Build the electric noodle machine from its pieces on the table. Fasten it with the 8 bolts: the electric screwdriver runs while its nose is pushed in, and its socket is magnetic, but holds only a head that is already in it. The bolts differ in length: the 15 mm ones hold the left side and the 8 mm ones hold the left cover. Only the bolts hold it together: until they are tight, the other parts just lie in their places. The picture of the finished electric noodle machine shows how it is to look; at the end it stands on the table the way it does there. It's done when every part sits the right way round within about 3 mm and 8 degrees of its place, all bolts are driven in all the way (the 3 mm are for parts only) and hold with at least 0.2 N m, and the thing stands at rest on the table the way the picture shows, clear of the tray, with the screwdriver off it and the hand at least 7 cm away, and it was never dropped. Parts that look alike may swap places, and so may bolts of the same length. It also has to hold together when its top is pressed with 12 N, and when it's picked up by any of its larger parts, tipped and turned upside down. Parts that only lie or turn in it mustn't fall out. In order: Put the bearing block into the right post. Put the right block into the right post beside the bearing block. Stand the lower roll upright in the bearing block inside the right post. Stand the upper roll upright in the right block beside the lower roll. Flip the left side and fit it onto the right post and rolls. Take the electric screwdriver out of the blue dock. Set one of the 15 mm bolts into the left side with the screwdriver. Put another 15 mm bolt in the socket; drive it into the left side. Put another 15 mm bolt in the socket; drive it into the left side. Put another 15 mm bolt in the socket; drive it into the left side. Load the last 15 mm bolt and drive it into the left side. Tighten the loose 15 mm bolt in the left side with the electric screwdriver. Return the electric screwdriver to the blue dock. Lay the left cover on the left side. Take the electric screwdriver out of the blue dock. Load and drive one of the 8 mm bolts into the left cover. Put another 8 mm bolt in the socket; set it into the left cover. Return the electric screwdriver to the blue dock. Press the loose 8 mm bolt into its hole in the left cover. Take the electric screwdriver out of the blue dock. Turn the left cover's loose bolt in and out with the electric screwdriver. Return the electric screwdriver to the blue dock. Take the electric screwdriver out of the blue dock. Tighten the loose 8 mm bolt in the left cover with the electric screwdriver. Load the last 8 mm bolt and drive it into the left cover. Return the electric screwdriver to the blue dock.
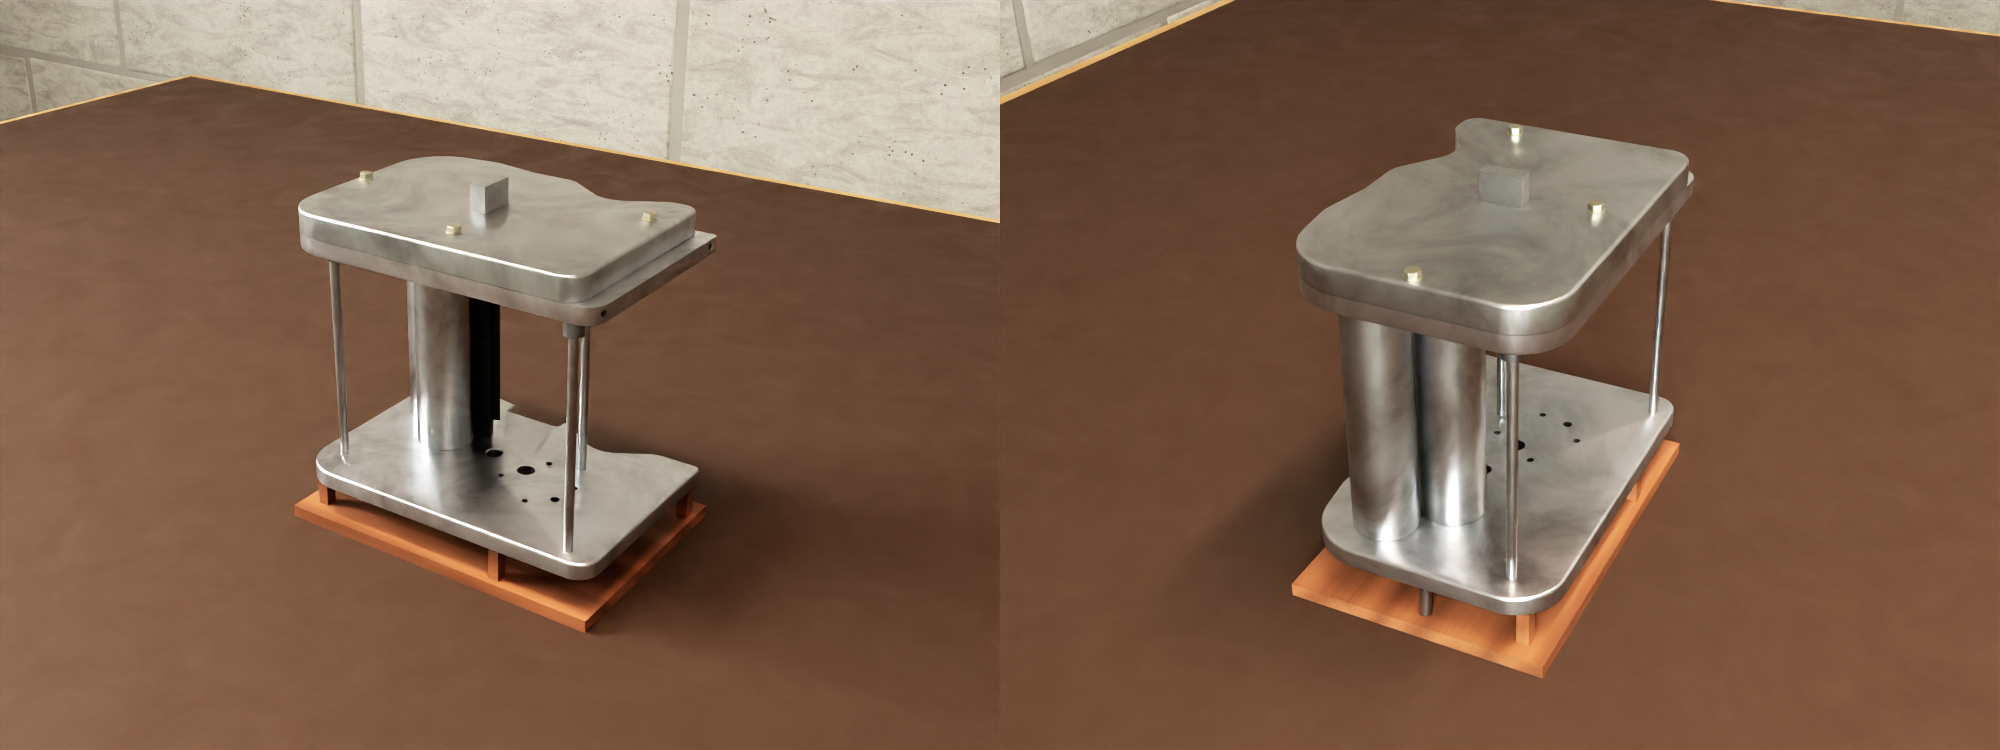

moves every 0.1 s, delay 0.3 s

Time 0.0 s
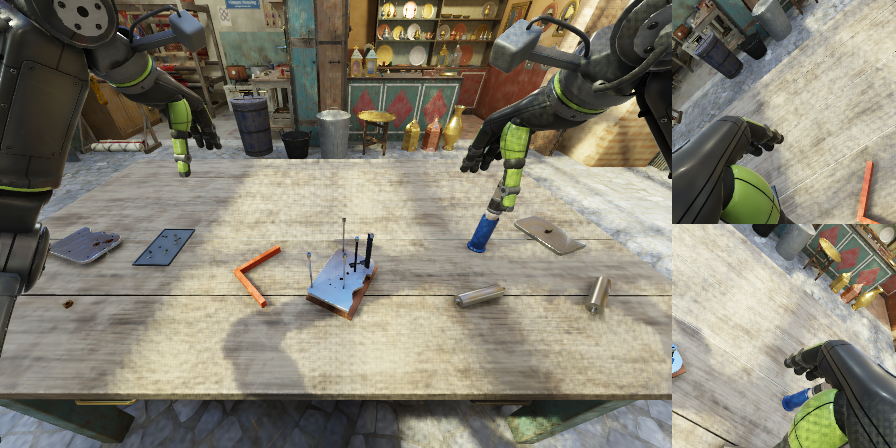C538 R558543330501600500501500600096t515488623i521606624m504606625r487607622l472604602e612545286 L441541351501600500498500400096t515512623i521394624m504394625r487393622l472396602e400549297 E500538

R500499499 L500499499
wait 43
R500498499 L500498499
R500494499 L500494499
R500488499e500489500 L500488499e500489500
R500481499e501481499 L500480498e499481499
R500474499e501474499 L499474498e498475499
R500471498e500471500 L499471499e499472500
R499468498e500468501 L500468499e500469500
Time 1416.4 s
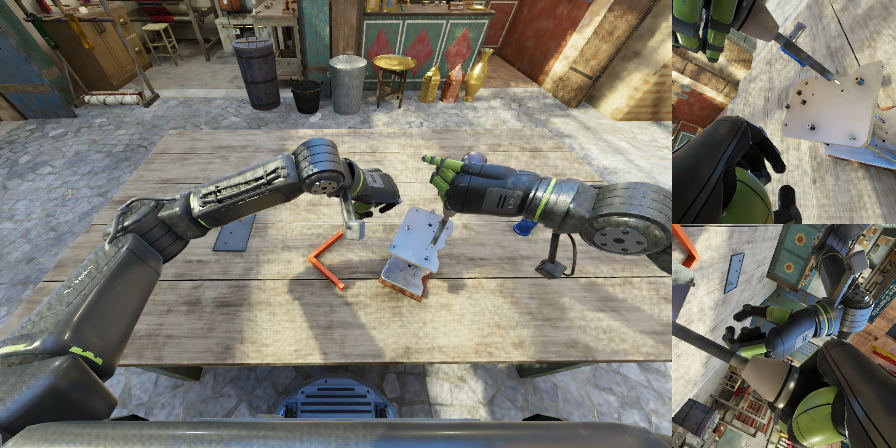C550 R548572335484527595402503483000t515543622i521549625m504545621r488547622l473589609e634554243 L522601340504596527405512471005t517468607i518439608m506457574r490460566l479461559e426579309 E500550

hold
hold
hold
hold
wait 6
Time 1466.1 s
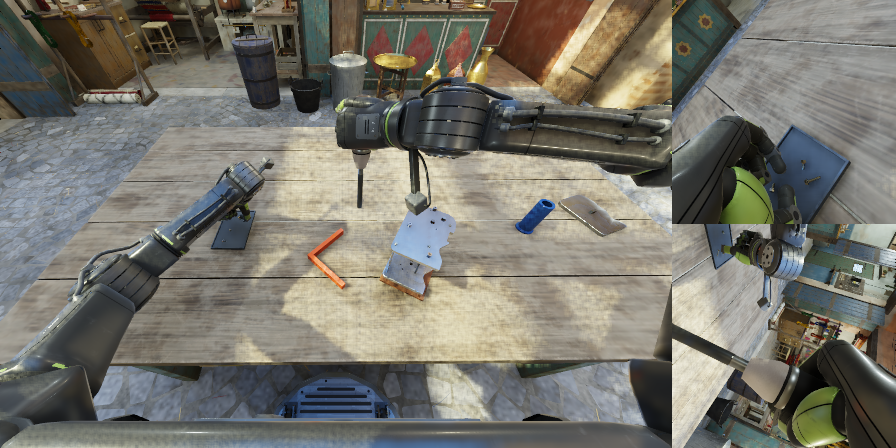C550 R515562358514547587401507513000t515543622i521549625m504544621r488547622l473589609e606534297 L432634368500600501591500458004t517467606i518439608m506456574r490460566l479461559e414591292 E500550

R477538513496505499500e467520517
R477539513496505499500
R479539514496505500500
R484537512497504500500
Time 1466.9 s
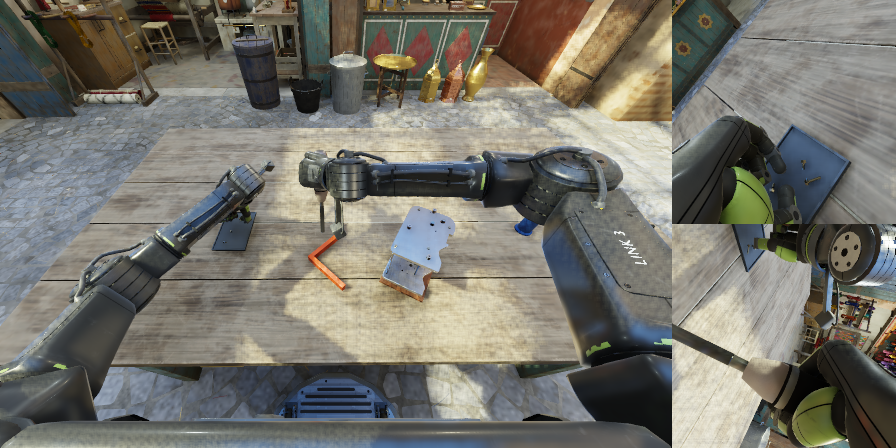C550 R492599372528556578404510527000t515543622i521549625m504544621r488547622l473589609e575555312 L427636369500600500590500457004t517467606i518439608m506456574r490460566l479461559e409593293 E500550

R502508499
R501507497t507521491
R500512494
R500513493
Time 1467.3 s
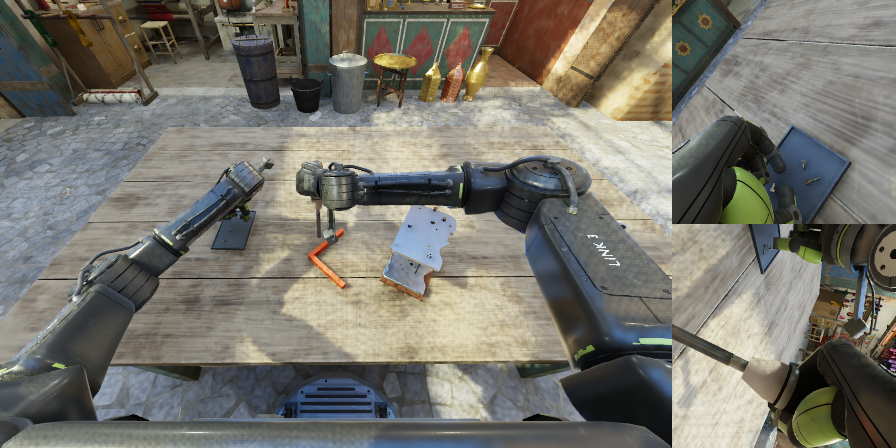C550 R492605371530557577405511529000t515543622i521549625m504545621r488547622l473589609e573557310 L429633366500600501590500457004t517467606i518439608m506456574r490460566l479461559e411591291 E500550

R501510493
R502506494499500500500
R503502496497499498500
R503498497495499496500
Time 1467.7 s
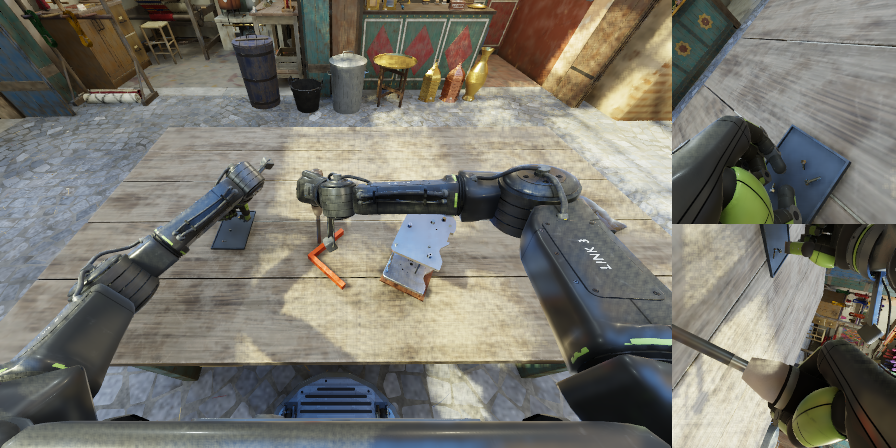C550 R492611370530557577405511529000t515543622i521549625m504545621r488547622l473589609e573560310 L429633366500600501590500457004t517467606i518439608m506456574r490460566l479461559e411591291 E500550

R503497496495498496500
R504499495494498495500i497473485
R505499495493498495500
R505498495493497494500t505521491
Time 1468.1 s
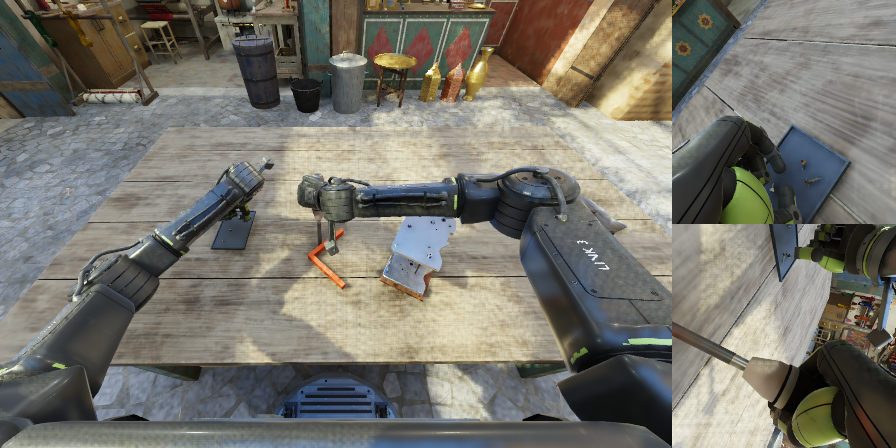C550 R493612369531558575405515527000t515543622i521549625m504545621r488547622l473589609e572560310 L429633366500600500590500457004t517467606i518439608m506456574r490460566l479461559e411591291 E500550

R505498494493497494500e496486502
R504498493493497494500
R504498493493497494500t503521491i497472485
R505499494493497494500
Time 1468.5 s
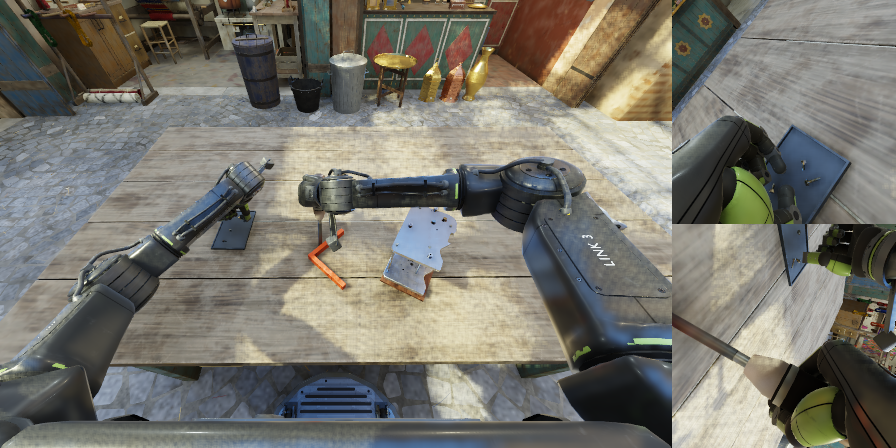C550 R494612367533562572406522524000t517543622i521550626m504544621r488547622l473589609e572556310 L429633366500600500590500457004t517467606i518439608m506456574r490460566l479461559e411591291 E500550

R505500494493497494500
R505500494494497495500t501520492
hold
R504500495496497497500
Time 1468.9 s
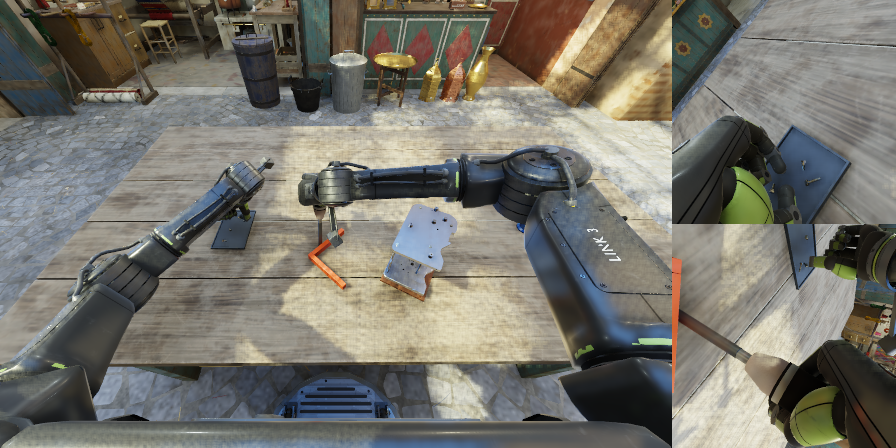C550 R494611367535563569406527522000t518543622i521552626m504544621r488547622l473589609e571552310 L429633366500600500590500457004t517467606i518439608m506456574r490460566l479461559e411591291 E500550

R503501496498498499500
R502501497501499501500
R501501498502499502500
R500501499502499502500
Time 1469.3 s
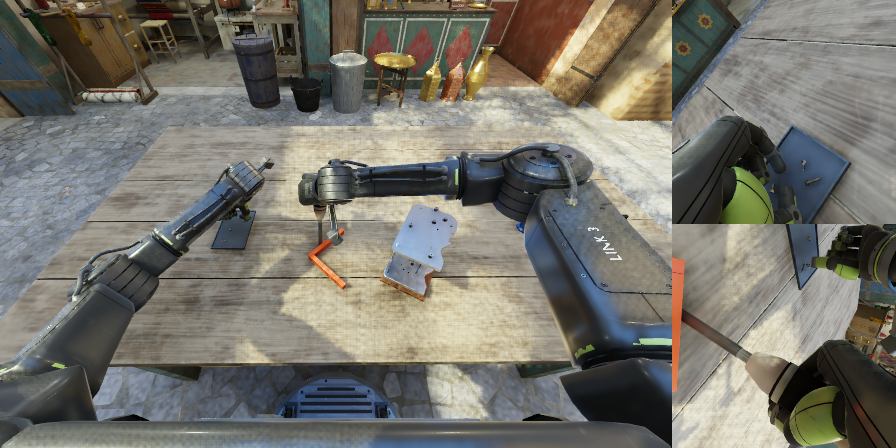C550 R495611367535564569407528522000t518543622i521552626m504544621r488547622l473589609e571552310 L429633366500600500590500457004t517467606i518439608m506456574r490460566l479461559e411591290 E500550

R499500500503500503500
R499498501502500502500
R499493501
R499484501
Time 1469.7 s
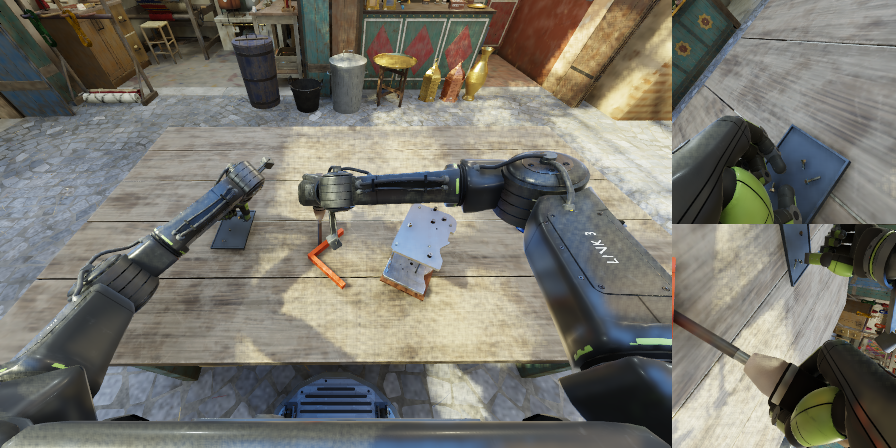C550 R494612367533562572406522525000t517543622i521551626m504544621r488547622l473589609e572555310 L429633366500600501590500457004t517467606i518439608m506456574r490460566l479461559e411591291 E500550

R500477499e500484501
R501473498
R501470498t503521491
R501476499
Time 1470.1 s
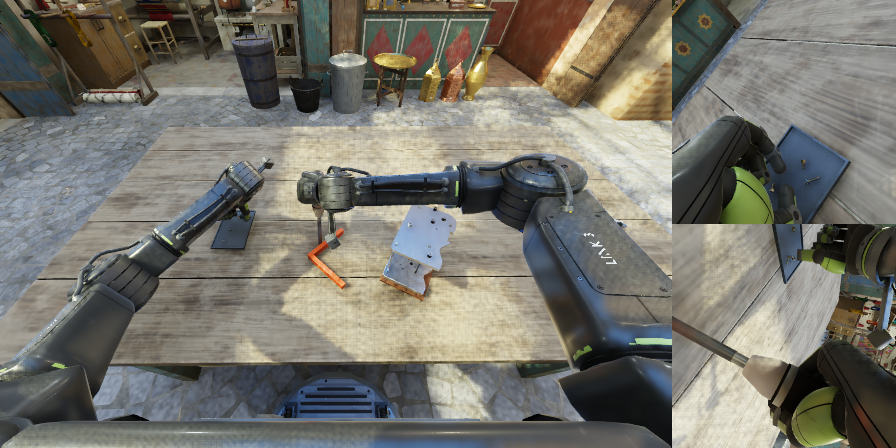C550 R493609369532560573405519526000t516543622i521550625m504544621r488547622l473589609e572555310 L429633366500600500590500457004t517467606i518439608m506456574r490460566l479461559e411591291 E500550

R501488499
hold
hold
hold
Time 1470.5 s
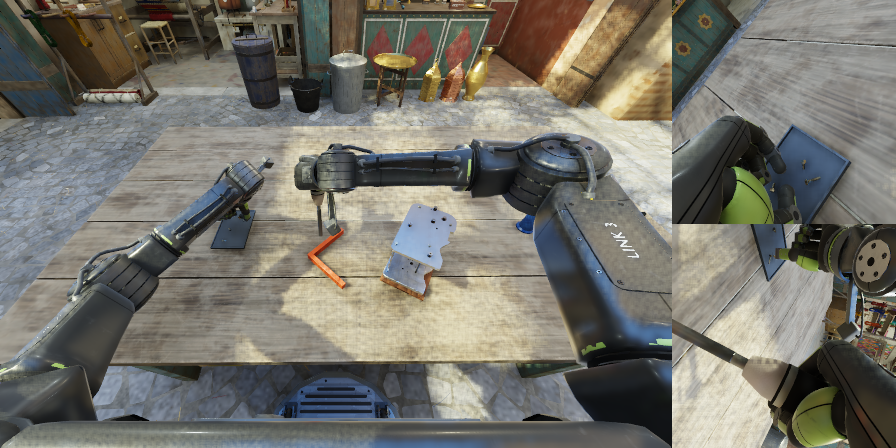C550 R493598369532560573405520525000t515543622i521550625m504544621r488547622l473589609e573548310 L429632366500600501590500457004t517467606i518439608m506456574r490460566l479461559e411591291 E500550

hold
hold
hold
hold
hold
hold
hold
hold
hold
hold
hold
hold
hold
hold
hold
hold
hold
hold
hold
hold
hold
hold
hold
hold
hold
hold
hold
hold
hold
hold
hold
hold
hold
hold
hold
hold
hold
hold
hold
hold
Rt504520492
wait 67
L501498500500502500500
L501499500501506500500
L501499500501510501500
Ri497473485 L501499500501513501500e491496495
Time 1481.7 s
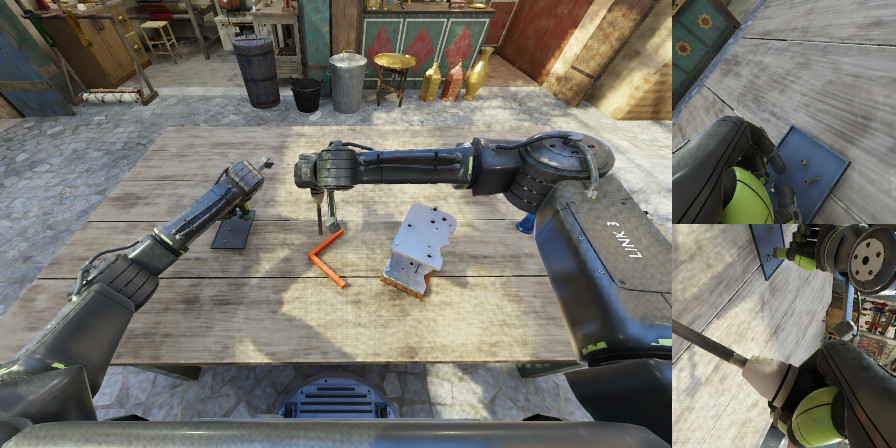C550 R493598369532561573405520525000t515543622i521550625m504544621r488547622l473589609e573548310 L429633366500600501590500457004t517467606i518439608m506456574r490460566l479461559e411591291 E500550

L501498501501515501500
L501499502501517501500
L502500502501518501500
L501498502502518501500
